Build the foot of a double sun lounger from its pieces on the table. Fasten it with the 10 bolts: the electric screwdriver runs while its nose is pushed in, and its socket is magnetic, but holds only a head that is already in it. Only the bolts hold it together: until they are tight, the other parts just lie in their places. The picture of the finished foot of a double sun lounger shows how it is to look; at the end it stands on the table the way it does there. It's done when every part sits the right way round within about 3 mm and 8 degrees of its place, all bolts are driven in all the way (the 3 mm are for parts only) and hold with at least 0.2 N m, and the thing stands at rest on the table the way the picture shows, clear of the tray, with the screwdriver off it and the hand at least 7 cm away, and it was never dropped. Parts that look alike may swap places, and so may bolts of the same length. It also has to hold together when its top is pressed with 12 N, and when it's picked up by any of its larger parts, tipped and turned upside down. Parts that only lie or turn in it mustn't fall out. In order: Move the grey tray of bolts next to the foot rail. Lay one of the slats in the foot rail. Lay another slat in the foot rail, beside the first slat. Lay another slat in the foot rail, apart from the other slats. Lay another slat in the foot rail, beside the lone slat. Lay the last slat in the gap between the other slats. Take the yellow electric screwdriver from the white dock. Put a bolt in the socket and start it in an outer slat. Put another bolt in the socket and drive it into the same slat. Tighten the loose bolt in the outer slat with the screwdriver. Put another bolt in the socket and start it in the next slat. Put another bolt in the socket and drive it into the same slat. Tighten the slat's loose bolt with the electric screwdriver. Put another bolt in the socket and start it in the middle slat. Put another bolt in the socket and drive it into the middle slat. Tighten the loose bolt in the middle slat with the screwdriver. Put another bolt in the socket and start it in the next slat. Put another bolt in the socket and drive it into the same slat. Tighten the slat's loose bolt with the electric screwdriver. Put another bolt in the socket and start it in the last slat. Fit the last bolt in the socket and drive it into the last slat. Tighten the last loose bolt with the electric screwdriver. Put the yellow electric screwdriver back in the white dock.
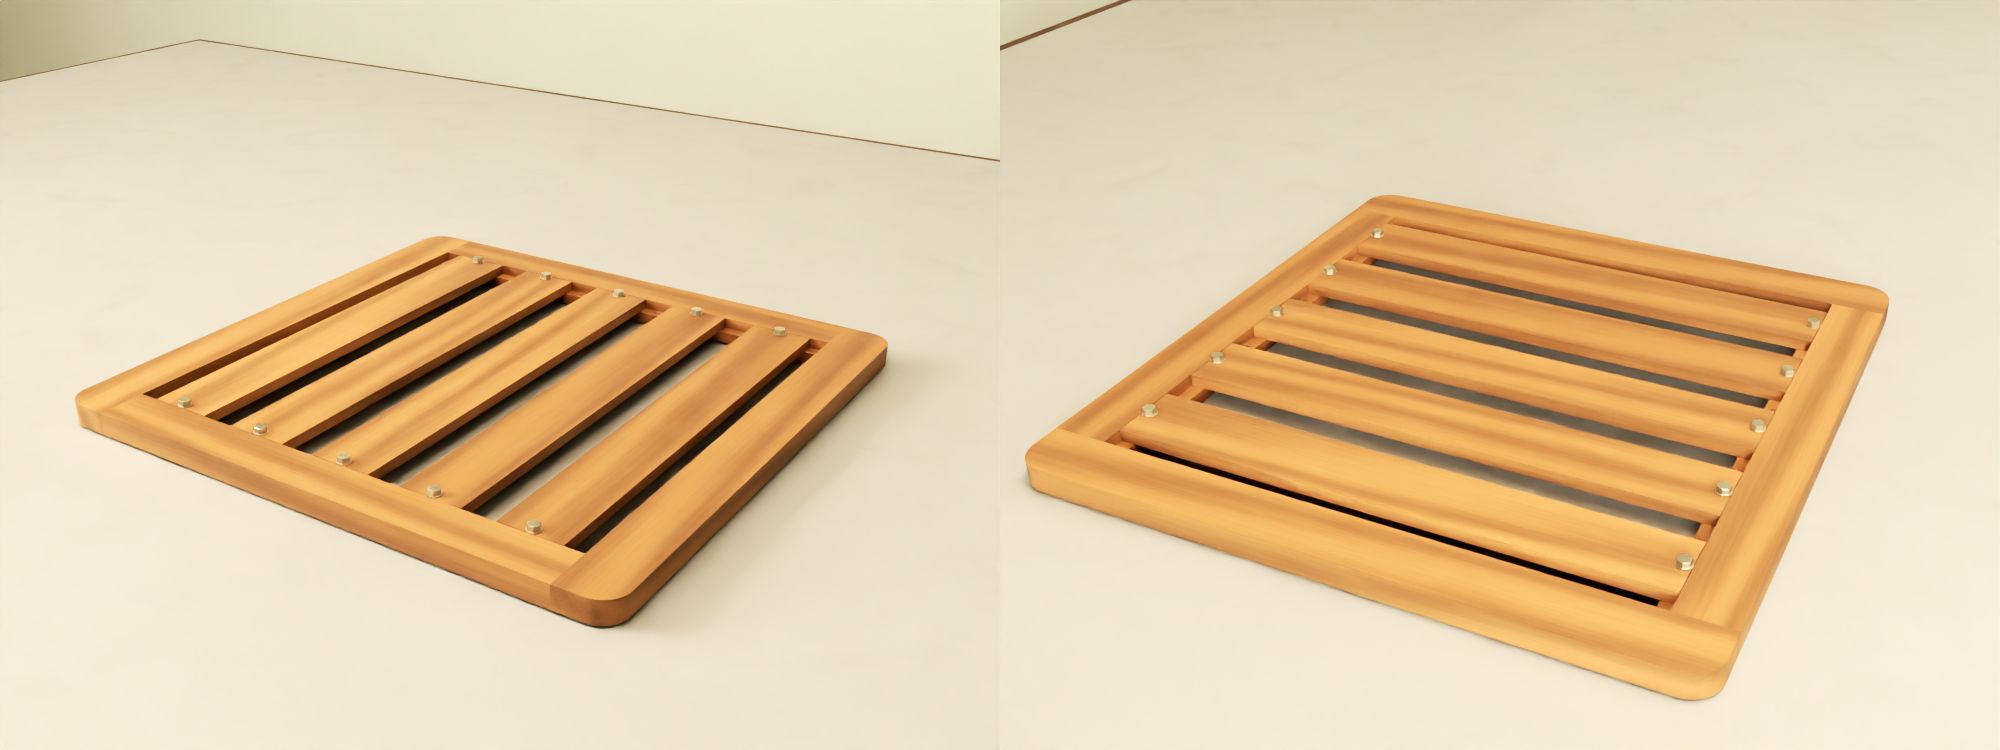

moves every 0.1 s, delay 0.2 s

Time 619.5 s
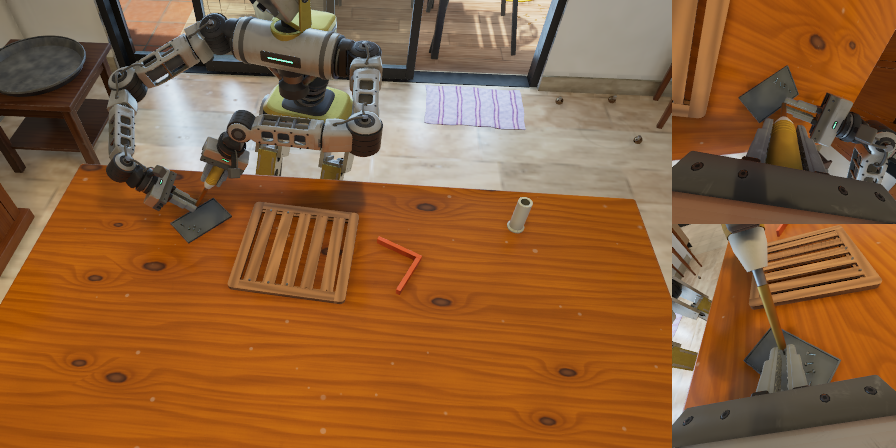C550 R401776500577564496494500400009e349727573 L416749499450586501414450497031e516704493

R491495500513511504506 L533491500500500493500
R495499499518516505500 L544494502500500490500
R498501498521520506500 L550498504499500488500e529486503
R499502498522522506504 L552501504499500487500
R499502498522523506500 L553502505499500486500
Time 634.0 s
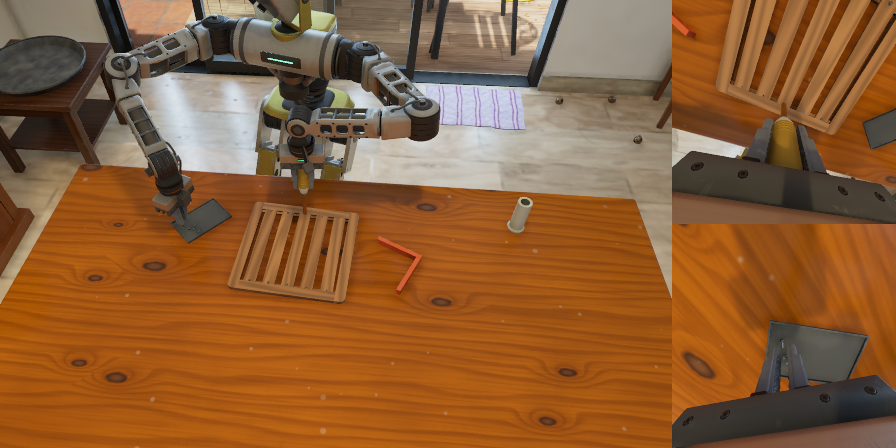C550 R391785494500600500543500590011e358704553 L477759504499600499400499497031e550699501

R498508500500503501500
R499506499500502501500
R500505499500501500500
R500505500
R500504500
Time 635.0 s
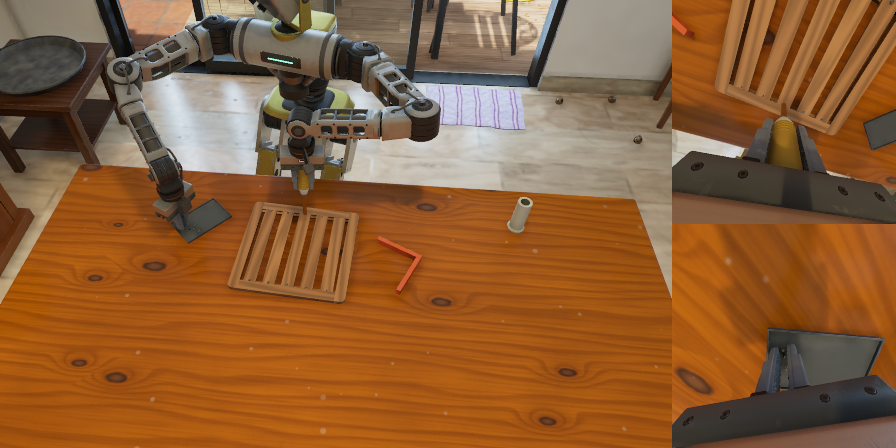C550 R390791494500600500549500587011e358707553 L477759504499600499400499497031e550699501

hold
hold
hold
hold
hold
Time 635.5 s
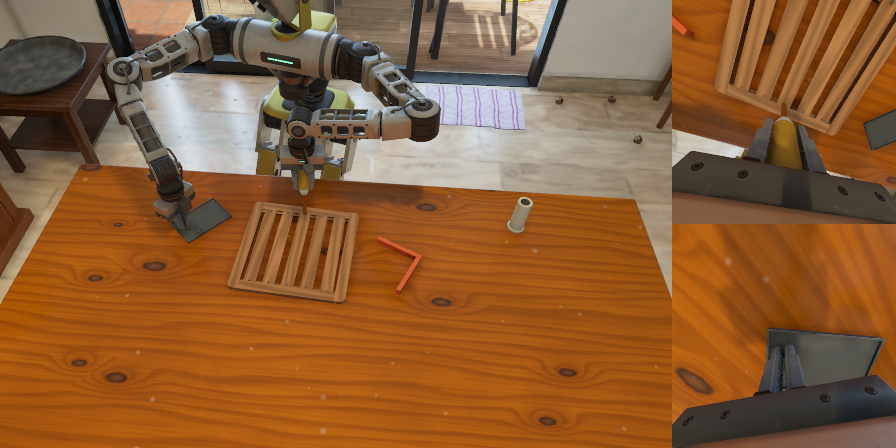C550 R390790494500600499549500587006e358707553 L477759504499600499400499497031e550699501

hold
R499499501
R498499503
R498499504 L501504500
R499500504
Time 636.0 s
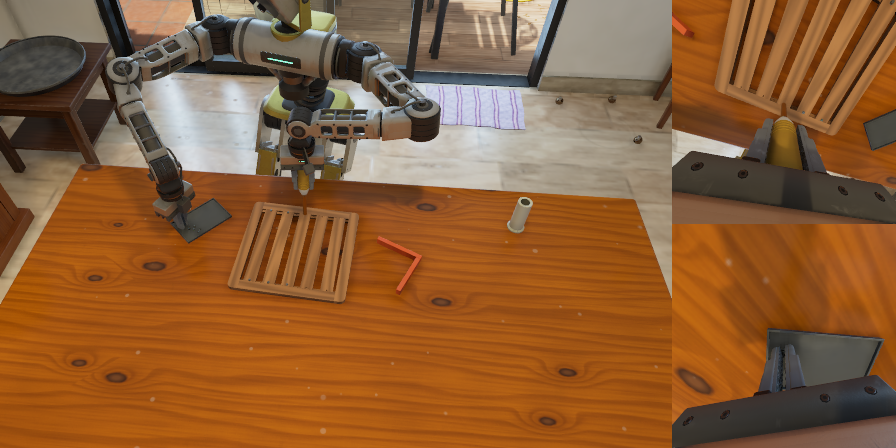C550 R390790495500600499549501587006e358707553 L477759504499600499400499497031e550699501

R499501502500500500514
R500501501500500500505
R500501500
hold
hold
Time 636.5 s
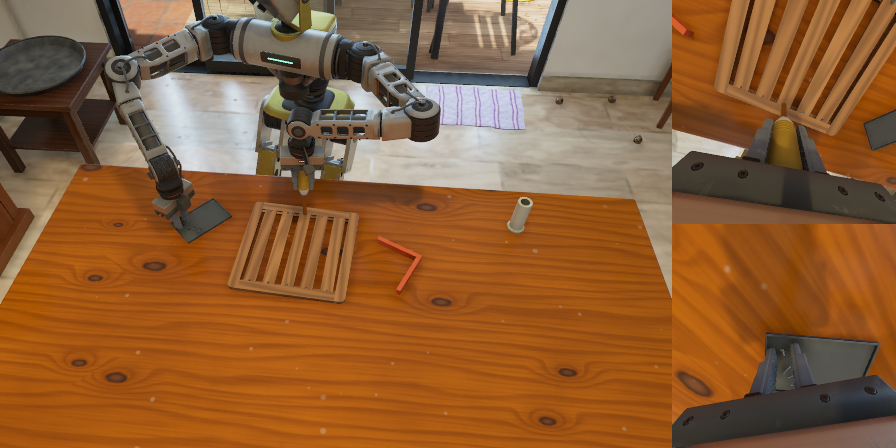C550 R389790496500600499549501587011e357707554 L477760504499600499400499497031e550699501

hold
L501504500
R501500499
R503500498
R504500498
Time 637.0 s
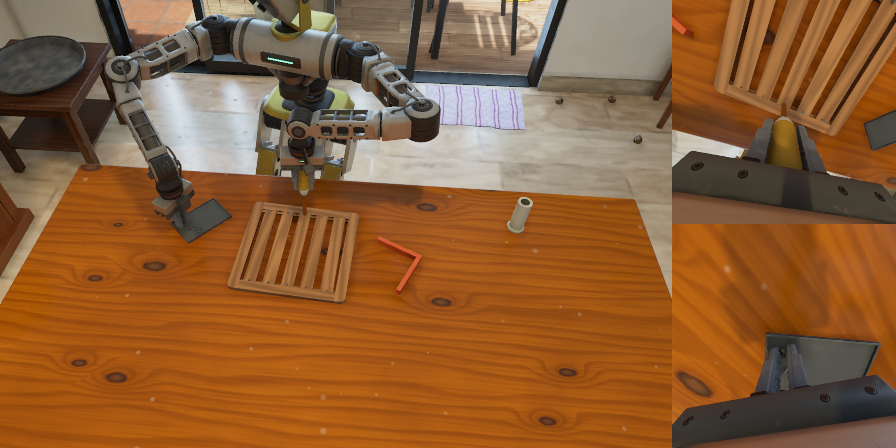C550 R389790496500600499549501587011e357707554 L477760504499600499400499497031e550699501

R503500498 L501504500
R502501498
R502502499
hold
L501504500
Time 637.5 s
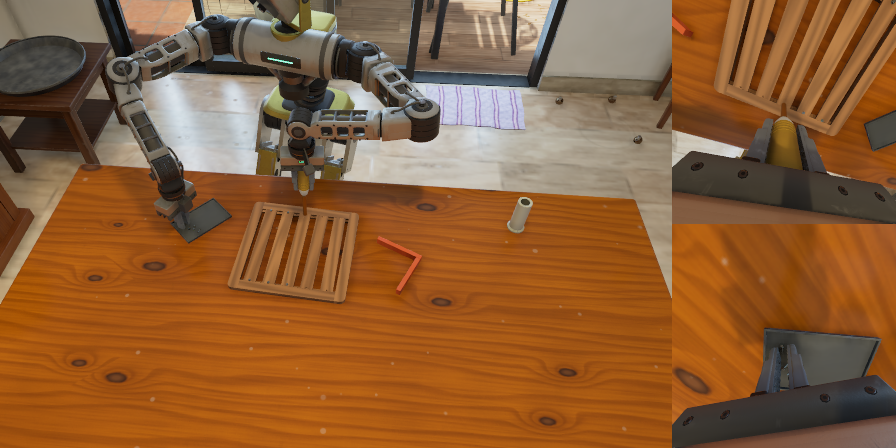C550 R391791495500600499549500587011e358707553 L477760504499600499400499497031e550699501

R501501500500500500489
hold
hold
hold
L501504500
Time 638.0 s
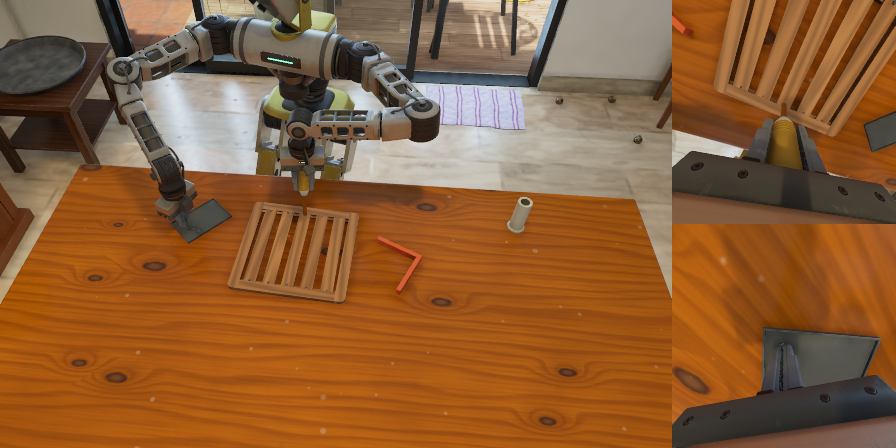C550 R391791495500600499549501587002e358707553 L477760503499600499400499496031e550700501

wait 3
L501504500
hold
L501505500
hold
L502504499
hold
hold
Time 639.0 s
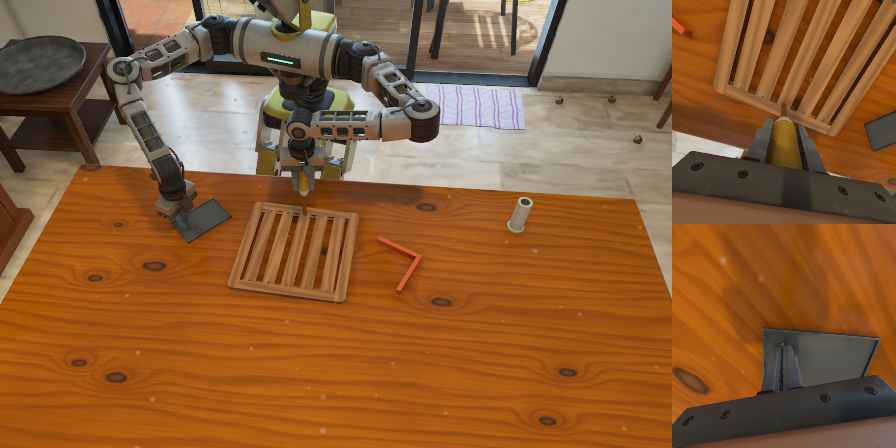C550 R391791495500600499549501587002e358707553 L477761504499600499400499497031e550700501

L501502500
L500499500
L500502500
L501506500
L502507500
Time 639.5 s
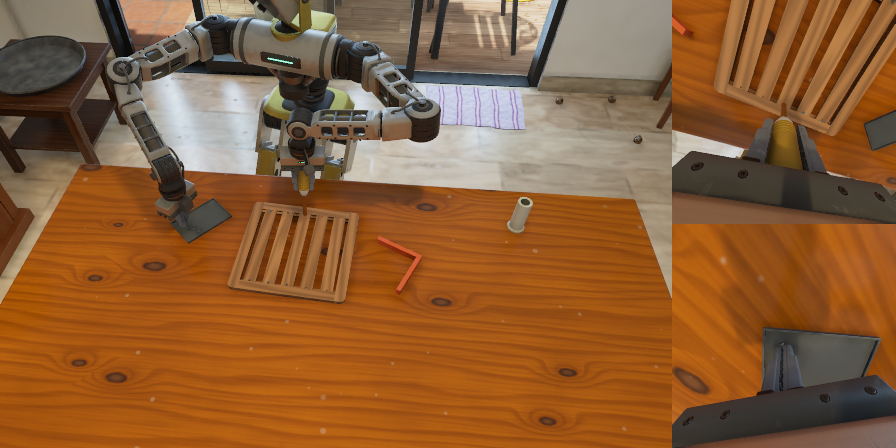C550 R391791495500600499549501587002e358707553 L477760503499600499400499497031e550699501

L502506500
hold
hold
hold
hold
